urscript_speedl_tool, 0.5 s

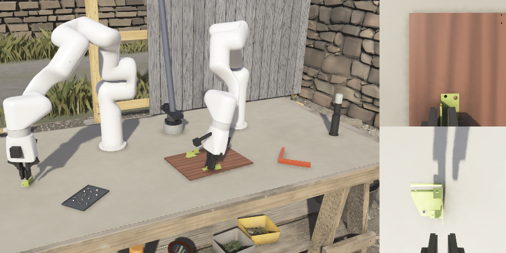R -598 698 1332, 0 100 -1, 100 0 -5, 10. L 91 728 1485, -23 96 -14, -50 0 87, 10. Camera 765, 0 36 93, 100 -1 0

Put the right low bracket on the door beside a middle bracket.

speedl(in_tool([0.002, 0.000, 0.060, 0.00, 0.00, 0.00]), a=5) # right
rq_move(226) # right
speedl(in_tool([0.003, 0.001, -0.021, 0.00, 0.00, 0.00]), a=5) # left
rq_move(226) # left
